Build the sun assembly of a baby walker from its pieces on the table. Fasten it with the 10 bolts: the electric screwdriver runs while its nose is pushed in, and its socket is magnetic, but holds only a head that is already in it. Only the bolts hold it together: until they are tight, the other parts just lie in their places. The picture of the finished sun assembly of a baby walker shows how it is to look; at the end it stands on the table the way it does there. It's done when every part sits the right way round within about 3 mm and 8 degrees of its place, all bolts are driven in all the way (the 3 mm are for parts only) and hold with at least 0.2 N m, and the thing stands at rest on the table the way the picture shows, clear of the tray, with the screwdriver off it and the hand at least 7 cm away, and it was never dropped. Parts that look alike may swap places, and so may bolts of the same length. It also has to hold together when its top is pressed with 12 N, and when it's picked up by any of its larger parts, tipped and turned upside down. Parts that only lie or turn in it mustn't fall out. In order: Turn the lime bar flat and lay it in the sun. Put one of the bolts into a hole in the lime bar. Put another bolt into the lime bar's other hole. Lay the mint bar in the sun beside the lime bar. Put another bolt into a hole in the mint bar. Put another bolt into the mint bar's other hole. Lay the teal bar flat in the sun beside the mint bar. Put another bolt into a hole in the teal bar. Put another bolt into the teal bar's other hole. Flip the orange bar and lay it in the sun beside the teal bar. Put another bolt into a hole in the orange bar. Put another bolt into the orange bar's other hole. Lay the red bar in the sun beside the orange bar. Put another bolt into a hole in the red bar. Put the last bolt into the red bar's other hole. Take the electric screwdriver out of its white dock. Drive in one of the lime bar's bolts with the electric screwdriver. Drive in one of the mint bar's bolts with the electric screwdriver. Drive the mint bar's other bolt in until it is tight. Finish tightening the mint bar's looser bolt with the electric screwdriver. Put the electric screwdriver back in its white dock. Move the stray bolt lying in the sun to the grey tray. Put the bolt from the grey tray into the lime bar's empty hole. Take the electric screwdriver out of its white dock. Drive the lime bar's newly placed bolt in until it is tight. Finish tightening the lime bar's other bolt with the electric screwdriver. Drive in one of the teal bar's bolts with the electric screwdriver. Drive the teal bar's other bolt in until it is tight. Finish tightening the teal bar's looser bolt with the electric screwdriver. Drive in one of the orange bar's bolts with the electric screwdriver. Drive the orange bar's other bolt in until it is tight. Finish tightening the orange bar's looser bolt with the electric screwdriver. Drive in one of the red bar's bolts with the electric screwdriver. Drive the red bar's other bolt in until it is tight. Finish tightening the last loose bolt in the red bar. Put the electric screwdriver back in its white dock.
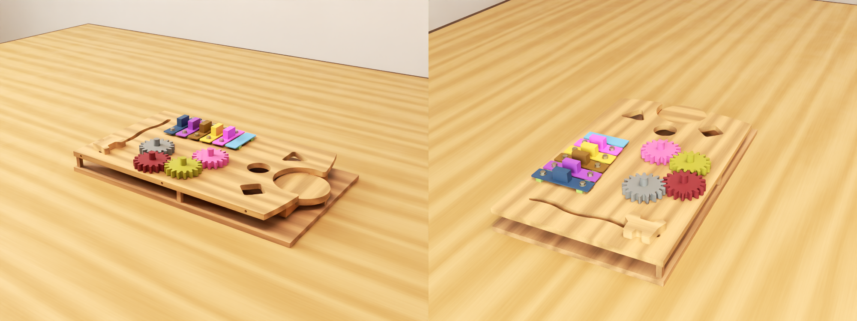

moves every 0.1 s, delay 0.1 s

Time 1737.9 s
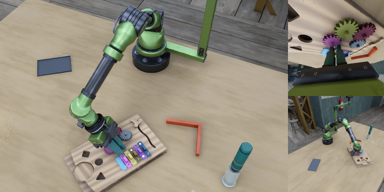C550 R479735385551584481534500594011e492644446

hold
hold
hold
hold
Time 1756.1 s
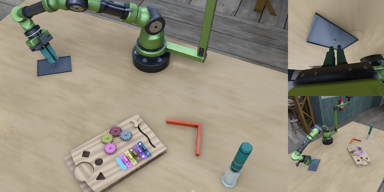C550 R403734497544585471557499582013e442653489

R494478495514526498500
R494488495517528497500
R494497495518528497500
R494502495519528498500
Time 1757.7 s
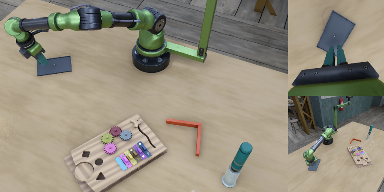C550 R393732491519597516574497433013e455654462

R500505500502504501500
hold
hold
hold
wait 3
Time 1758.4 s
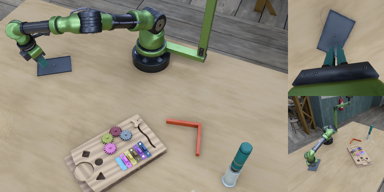C550 R393734491519597518570500429013e455656461

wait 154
R500498500
R500492499
R499487499498501502500
R496488499493503508500
R493492499488506514500
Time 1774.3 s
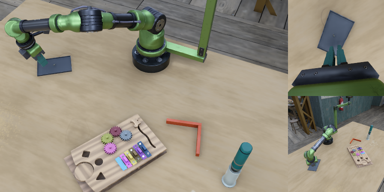C550 R393732491518597518570500429013e456654461

R490497501486510521500
R488501504486513526500
R487501506488517527500
R487500507491521526500
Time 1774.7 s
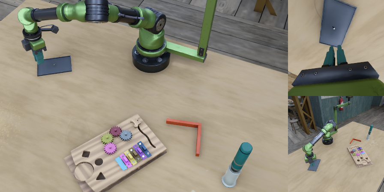C550 R389729491488599497558505419013e463645462

R489499508493524524500
R491498508495527521500e517498489
R494498508495529518500
R496499508495530517500
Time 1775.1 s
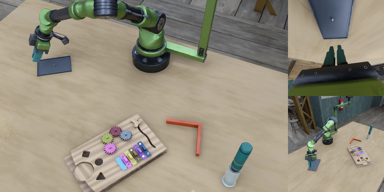C550 R384729494451587498522510403013e470641459

R499500509495531515500e514510481
R501500509495531514500
R502499509495531514500
R504499509495531515500
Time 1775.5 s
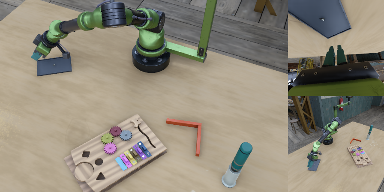C550 R383729499436574519474502404013e476644452

R504497509495530516500
R504496508496530517500
R505495509498531516500e493494508
R508495511500532512500
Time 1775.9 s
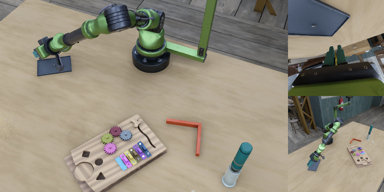C550 R385728502435561545434484427013e479645450

R513497511501533507500
R518500511501534500500
R522501509501534494500
R525502507499534491500
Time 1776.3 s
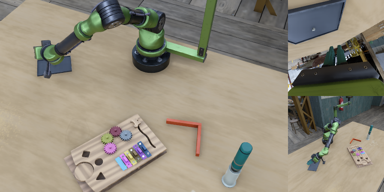C550 R390726506454554571411475461013e472644455

R525501507498533489500
R523500507498532489500
R519500505498529491500
R515500502498524494500
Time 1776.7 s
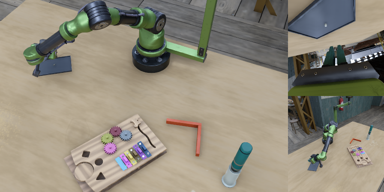C550 R401727509508559581402491516013e461649460

R511500500498518496500
R507500500499512497500
R504500500499507498500
R502500500499504499500
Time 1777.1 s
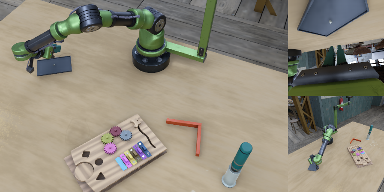C550 R406727509533560573409498542013e454655463

hold
hold
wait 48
R498503498
R497507495
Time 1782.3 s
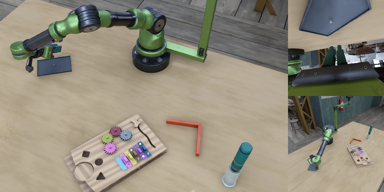C550 R407727509537560571412500547013e453655464

R494513489
R491519484
R491520484
R492518486
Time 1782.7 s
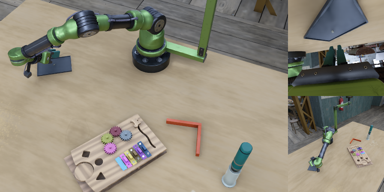C550 R405731506538560571412500547013e451661463

R494514491
R497511496
R499508499
R500505500
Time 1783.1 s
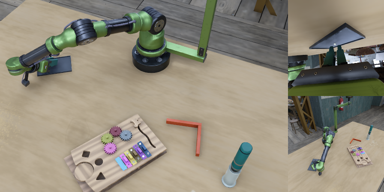C550 R402739501538560571412500547013e448668462

R500503500
hold
hold
hold
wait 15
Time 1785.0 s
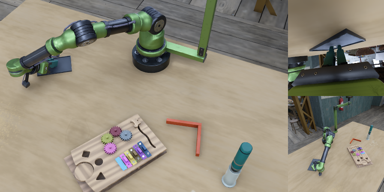C550 R402740501537560571412500547013e448669462

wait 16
R500501500500500500488
hold
hold
hold
hold
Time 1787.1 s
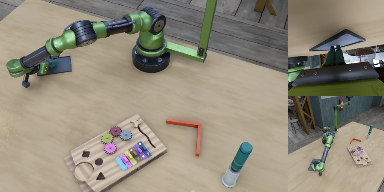C550 R401740501537559571411500547006e448669462

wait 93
R501496500
R501489499
R503480492498496496500
R509475483496492491500
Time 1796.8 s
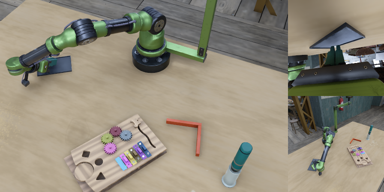C550 R402737500537560571411501546006e448667462

R515477471494487486500
R520482462492482482500e518480492
R524486457490479479500
R526489456490477477500
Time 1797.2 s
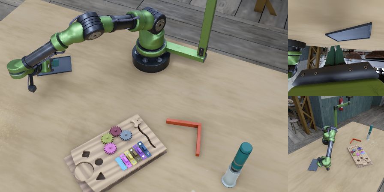C550 R409728486534560573406526522006e455658459

R528493456491476476500
R528496457491476476500
R527500458491476477500
R526502458491476477500
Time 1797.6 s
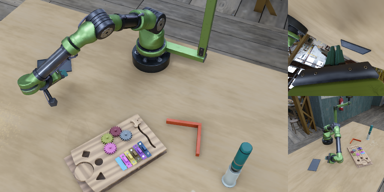C550 R421725466527560575421558482006e464653454

R526503459491475477500
R526504460492474478500
R526504460492474479500
R525503459492473479500
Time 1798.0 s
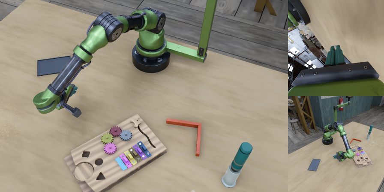C550 R431726450519562576453574452006e471652449

R525501459492473480500
R526501460492472481500
R526500461492472481500
R525499460493472481500
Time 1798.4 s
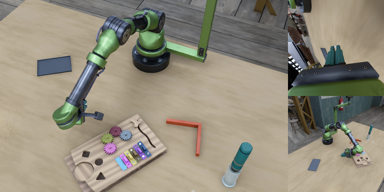C550 R443727429505568573508573432006e478653445

R526500461492472481500
R527500462492471481500
R527500461492471482500
R527502461492471482500
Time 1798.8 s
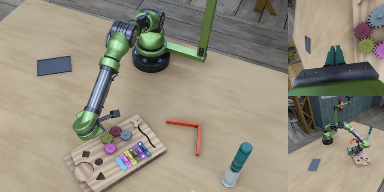C550 R453727414496576565551558436006e483654442

R527502461491471482500
R528501462491471483500
R528501462491471484500
R528502462490470485500
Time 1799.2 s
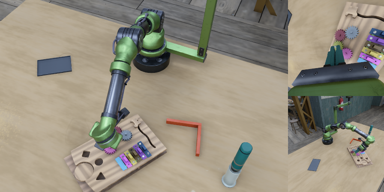C550 R465727396491585552587532463006e488657439

R528503462490469486500
R529501463490469487500
R527500466491472488500
R523500471491476490500
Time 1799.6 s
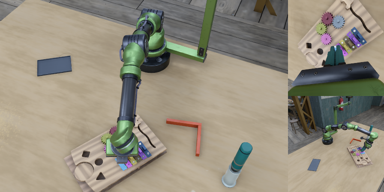C550 R479728377490594531599507510006e492661436

R516503480493483493500
R508505489496491497500
R503506495499496499500
R501506499
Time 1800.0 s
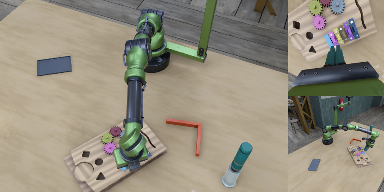C550 R485729370493597521595500532006e494664435

R500504500499500500500
hold
hold
hold
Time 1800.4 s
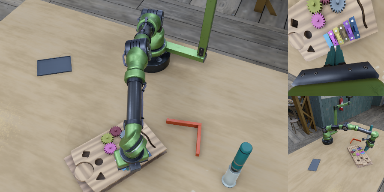C550 R485731369493598521595500532006e494664435

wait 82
R500500501
R500503502
R499507503
R499508503501499499500
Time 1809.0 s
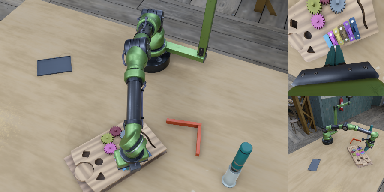C550 R485732370493598521595500532006e494663435

R500507502
R500506501500500500500e495501501
R500505501
R500504501
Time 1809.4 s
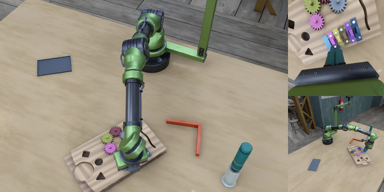C550 R485735371493597521594500533006e492664435

R500503500
R500502500
hold
hold
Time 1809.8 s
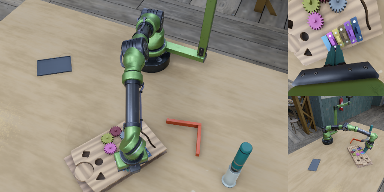C550 R485736371493598521594500533006e492664435

hold
hold
hold
hold
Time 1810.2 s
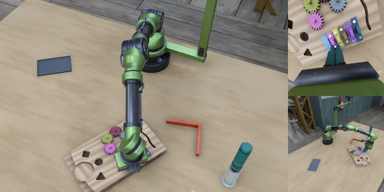C550 R485736371493598521594500533006e492664435

hold
hold
hold
hold
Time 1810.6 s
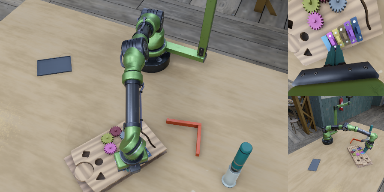C550 R485736371493598521594500533006e492664435

hold
hold
hold
hold
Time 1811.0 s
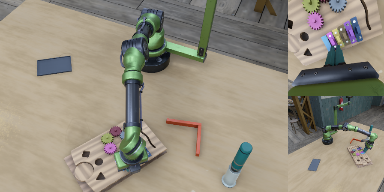C550 R485736371493598521594500533006e492664435

hold
hold
hold
hold
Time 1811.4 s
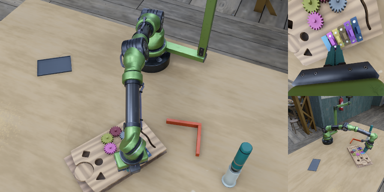C550 R485736371493598521594500533006e492664435

hold
hold
hold
hold
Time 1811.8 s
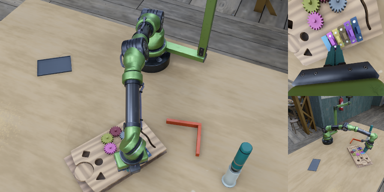C550 R485736371493598521594500533006e492664435

R500500500500500500514
R500500500500500500504
hold
hold
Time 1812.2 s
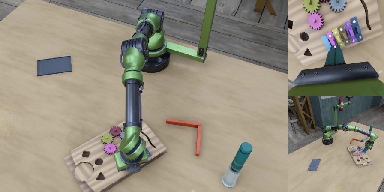C550 R485736371493598521594500533006e492664435

hold
hold
hold
hold
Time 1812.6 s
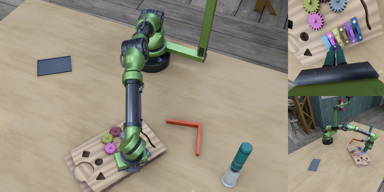C550 R485736371493598521594500533010e492664435

hold
hold
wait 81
R500498500
R500492500
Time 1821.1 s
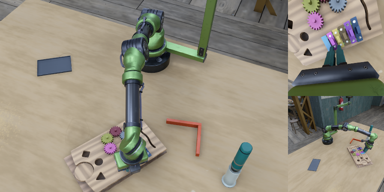C550 R485736371493598521594500533010e492664435

R503485500500500500540
R514479501499498501540
R526476501497497502540
R538477502495495503540
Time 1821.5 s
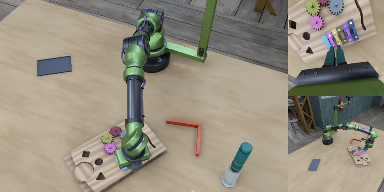C550 R488730371492598520594500534011e494660436

R545479503493493503540
R548479504491492503500
R548478504489493502500
R548478504488494501500
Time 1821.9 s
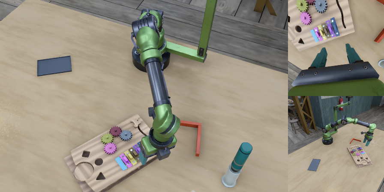C550 R507720372486599509590509542066e501647442

R548478504487495499500
R548478504486495498500
R548478506486493497500e507479521
R548478509485491496500
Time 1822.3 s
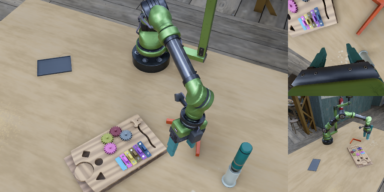C550 R528710373486598487586518547066e508636451

R548477508484491495500
R549479502484494490500
R546481494485499484500
R538484487489505481500
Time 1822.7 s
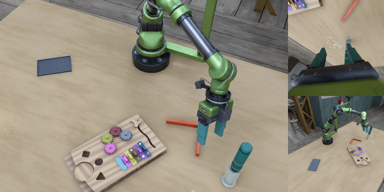C550 R547701376495594466582523552066e511627460

R529487483493508481500
R519490485496507484500
R511493489498505488500
R506496493498504493500
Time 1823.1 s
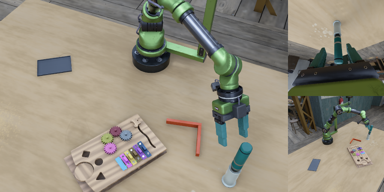C550 R564694369517585451591506542066e511627460

R503498496499502496500
hold
R500499499
hold
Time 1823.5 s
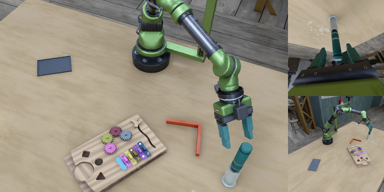C550 R565693367522583448592500539066e510628460

hold
hold
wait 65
R501504498
R503510494
